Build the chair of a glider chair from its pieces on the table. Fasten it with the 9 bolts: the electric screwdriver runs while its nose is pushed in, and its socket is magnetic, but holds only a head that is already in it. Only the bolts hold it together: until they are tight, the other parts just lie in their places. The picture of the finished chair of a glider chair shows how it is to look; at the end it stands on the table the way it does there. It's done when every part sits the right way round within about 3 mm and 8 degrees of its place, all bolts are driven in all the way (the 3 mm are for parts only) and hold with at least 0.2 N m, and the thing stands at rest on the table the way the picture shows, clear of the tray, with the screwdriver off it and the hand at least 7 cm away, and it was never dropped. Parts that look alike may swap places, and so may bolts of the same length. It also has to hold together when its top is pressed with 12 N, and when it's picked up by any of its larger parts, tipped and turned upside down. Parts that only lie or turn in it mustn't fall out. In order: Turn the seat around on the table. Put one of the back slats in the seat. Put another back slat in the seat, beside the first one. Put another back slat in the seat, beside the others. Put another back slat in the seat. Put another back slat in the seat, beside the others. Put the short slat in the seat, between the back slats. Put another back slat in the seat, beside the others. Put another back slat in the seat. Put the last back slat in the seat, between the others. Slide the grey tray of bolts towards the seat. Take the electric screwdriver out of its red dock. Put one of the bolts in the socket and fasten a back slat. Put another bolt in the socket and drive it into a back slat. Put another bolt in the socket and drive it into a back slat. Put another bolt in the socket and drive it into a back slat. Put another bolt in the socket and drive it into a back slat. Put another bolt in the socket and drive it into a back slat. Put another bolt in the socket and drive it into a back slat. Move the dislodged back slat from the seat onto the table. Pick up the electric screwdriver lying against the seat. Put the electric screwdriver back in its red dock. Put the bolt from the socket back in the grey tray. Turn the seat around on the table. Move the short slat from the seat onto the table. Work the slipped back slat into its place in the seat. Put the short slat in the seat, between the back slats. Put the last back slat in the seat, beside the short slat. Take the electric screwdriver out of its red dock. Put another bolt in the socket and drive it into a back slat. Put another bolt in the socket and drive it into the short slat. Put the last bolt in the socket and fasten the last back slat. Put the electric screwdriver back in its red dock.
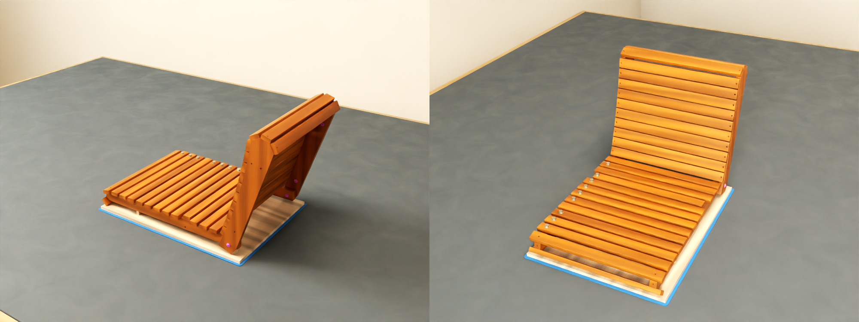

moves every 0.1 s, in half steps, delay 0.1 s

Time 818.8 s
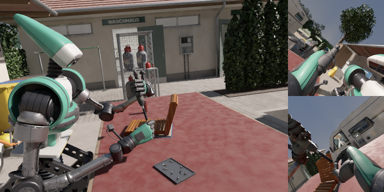C513 R500586473529501596585453474000t518541606i519553607m507545563r490543556l478542551e391609398 L477540478417493445447537576000t567405579i522449584m505451583r488455581l470448580e435592551

R497494501495498492500
R496494502
R498494503
R499496502
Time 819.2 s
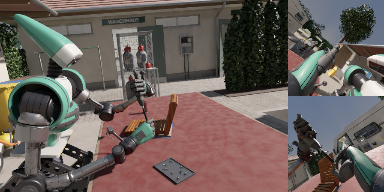C513 R500586473528503596580444478000t518541606i519553607m507545563r490543556l478542551e391610401 L477540478417493445447537576000t567405579i522449584m505451583r488455581l470448580e435592551

R503496499
R504496498
R504496498
hold
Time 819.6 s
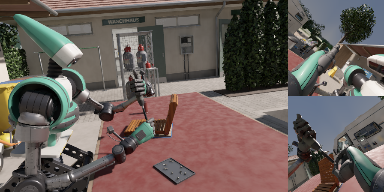C513 R500585473528502596580445478000t518541606i519553607m507545563r490543556l478542551e392610401 L477540479417493445447537576000t567405579i522449584m505451583r488455581l470448580e435592551

R501498498501502503500 Li500501496
R501498498507504514500t502518488
R498498499513506528500
R496500502515508536500
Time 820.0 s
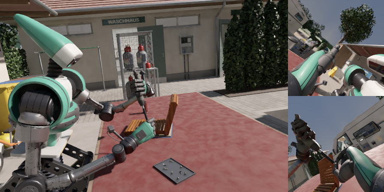C513 R501585473529502596582448476000t518541606i519553607m507545563r490543556l478542551e392610400 L477540479417493445447537576000t567405579i522449584m505451583r488455581l470448580e435592551

R493500503514508533500
R494502501508506520500 Lm500501496
R494500501
R497500501499500502500
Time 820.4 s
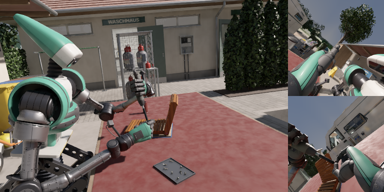C513 R500585473533499594589468468000t518541606i519553608m507545563r490543556l478542551e395607388 L477540478416493445447537576000t567405579i522449583m505451582r488455580l470448580e435592551

hold
Lr500501497
hold
hold
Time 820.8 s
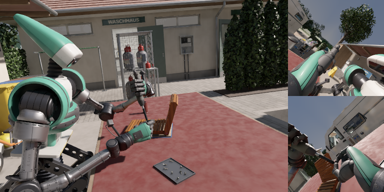C513 R500585473533500594590469468000t518541606i519553608m507545563r490543556l478542551e395606387 L477540478416493445447537576000t567405579i522449583m505452582r488456580l470448580e435592551

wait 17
R497498501501502498500
R497498501502508497500
R497498501502510497500
hold
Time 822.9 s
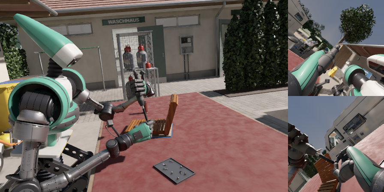C513 R500585473535499594589468466000t518541606i519553608m507545563r490543556l478542551e393607390 L477540478416493446447537576000t567405579i522449583m505452582r488456580l470448580e435592551

R499498502500498500500 Li500501496
R500500500499492502500
R501502498498490503500
hold
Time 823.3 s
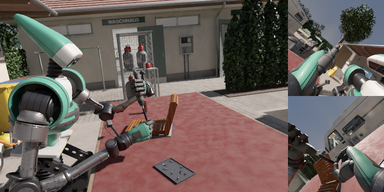C513 R500585473536499593588468466000t518541606i519553608m507545563r490543556l478542551e392607391 L477540479417493445447537576000t567405579i522449583m505452582r488456580l470449580e435592551

hold
Rt503517487
hold
hold
Rt502517487
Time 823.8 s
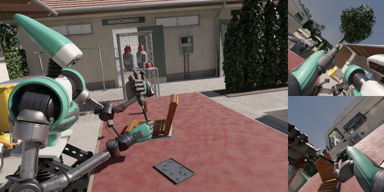C513 R500585473533500594590469469000t518541606i519553608m507545563r490543556l478542551e395606387 L477540478417493445447537576000t567405579i522449583m505452582r488456580l470449580e435592551

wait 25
Lr500501497
hold
hold
R500498500
hold
hold
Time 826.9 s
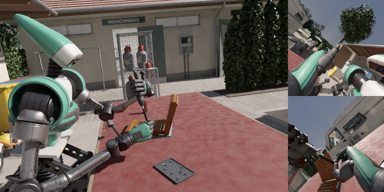C513 R500585473533500594590469469000t518541606i519553608m507545563r490543556l478542551e395606387 L477540478416492446447537576000t567405579i522449583m505452582r488456580l470449580e435592551

hold
Rt502513491i503489492
Rt501504498i501496498
Rt500499500i500501500
Rt500498500
Rt500497500i500503500
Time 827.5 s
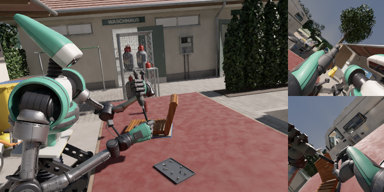C513 R500585473533500594590469469000t518540606i519553608m507545563r490543556l478542551e395606387 L477540479417493445447537576000t567405579i522449583m505452582r488456580l470449580e435592551

Rt500497500 Lm500501496
Rt500497500i499504500m500499502r500499502l500499501
Rm500499506r500499504l500498504 Ll500501499
Rm499499508l500499503
Rm499499507r500499506l501499505
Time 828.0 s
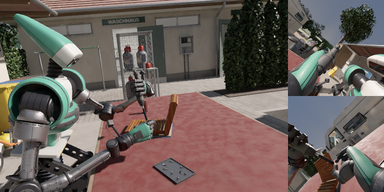C513 R500585473533500594590469469000t518537606i518557608m507544565r490542558l478541552e395606387 L477540478417493445447537576000t567405579i522449583m505452582r488456580l470449579e435592551

R498498496t500499500m500500502l500500503 L497496501
R494500487m500500502r500499505l500500503 L496488502l501501499
R491498477501498498500m500500502r500500502l500500502 L495482508500498500500
R488486482501490496500r500500502 L495482523502492501500
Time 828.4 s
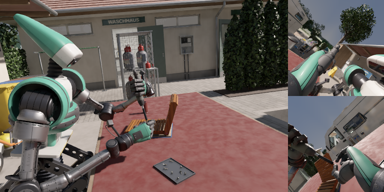C513 R500585472533500594590469469000t518536606i518558608m506543571r490540564l478540557e394606387 L477540479417493445447537576000t567405579i522449583m505452582r488456580l470449579e435592551

R487472498498482489500m500500502l501499502 L496488538502484504500r500501497
R492470523495470482500m500501502 L499494552501474506500i500501496e453506550
R497476546493462481500 L499504559502468508500
R498482561489456481500 L499512567503464509500
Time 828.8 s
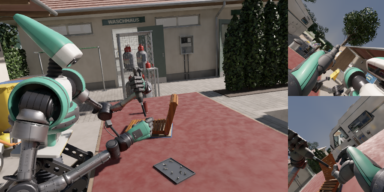C513 R497581472522499598590462479000t518536606i518558608m506543573r490540566l479539559e396605384 L477537485423491437438534571000t567405579i522449583m505452582r488456580l471450579e430592557

R496488569480456482500 L502516570502460511500m500501496
R496492572475456484500 L501516572502458511500r500501496
R496498572468458486500e639448462 L500518574504458512500
R495500573462464489500 L500518574504458512500i500501496l500501499
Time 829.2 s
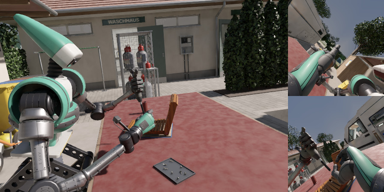C513 R495579485492510599586451511000t518536606i518558608m506543574r490540566l479539559e417603380 L478540498444487418419527551000t567405579i522450583m505453582r488457580l471450579e413594569

R495504573456470490500 L501520572502458511500e407486537
R493506572453476491500e630410494 L502518570502458511500
R492510574450484489500e612418518 L501518572504460512500
R490514574447492489500 L501516572504460512500i500501496l500501499
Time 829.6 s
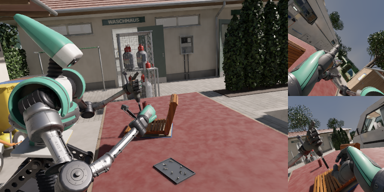C513 R494581500472537589577453544000t518536606i518558608m506543574r490540566l479539559e445587376 L480544512472485405405519525000t567405579i522450583m505453582r488457579l471450579e394591576

R490516574447500487500 L500516569504460512500
R491520573449510486500 L499518567503460509500
R491522573452518483500 L500516562503460509500
R488524569457524482500 L500514558503464509500
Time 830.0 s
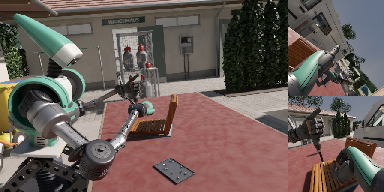C513 R492586514475567569573466560000t518536606i518558608m506543574r490540566l479539559e460579387 L481548526501486401401510498000t567405579i522450583m505453582r488457579l471451579e377589577

R486526565463526480500 L501514553503468509500
R486528558472528481500 L502516549503470509500
R486528551477528480500e506510583 L501518542503474509500
R486528543483526482500e506502568 L500520533503478507500
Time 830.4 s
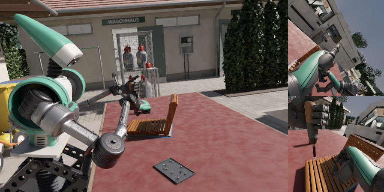C513 R491592526494585552579472555000t518536606i518558608m506543574r490540566l479539559e464582406 L482551538525489404404504474000t567405579i522450583m505453582r488457579l471451579e366586575

R489530538486524481500 L500522526502482504500
R489528531491520485500 L500524514
R491528525494516487500 L500524507502496501500
R495524516497510491500 L499520502
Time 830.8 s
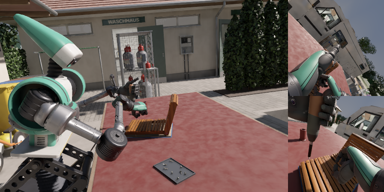C513 R490598534513589543584467544000t518536606i518558608m506543574r490540566l479539559e464584418 L483556544538491408407501462000t567405579i522450583m505453582r488457579l471451579e361586573

R496520509497506493500 L500514500502498501500
L499508497
R497504501 L499502497503500502500
hold
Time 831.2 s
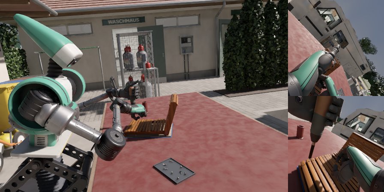C513 R489602536519589540584464540000t518536606i518558608m506543574r490540566l479539559e462586422 L483560544539491408408500461000t567405579i522450583m505453582r488457579l471451579e361587571

hold
hold
hold
hold
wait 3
